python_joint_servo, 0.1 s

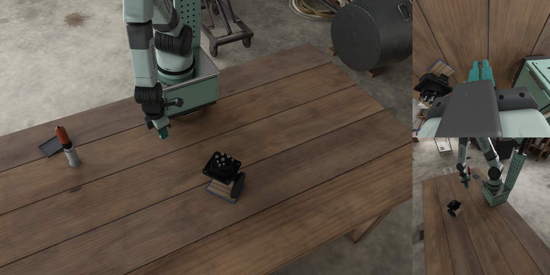R joints 48 27 13 137 -1 22 47, 254 -189 172, -2 14 -99, -99 -13 1, 8. Camera 1028 -410 1113, -57 29 -77, 44 90 2
arm.servo_j([0.842, 0.465, 0.235, 2.399, -0.009, 0.389, 0.825])
arm.gripper.move(0.008)

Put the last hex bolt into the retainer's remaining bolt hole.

arm.servo_j([0.738, 0.437, 0.225, 2.408, -0.078, 0.380, 0.829])
arm.gripper.move(0.000)
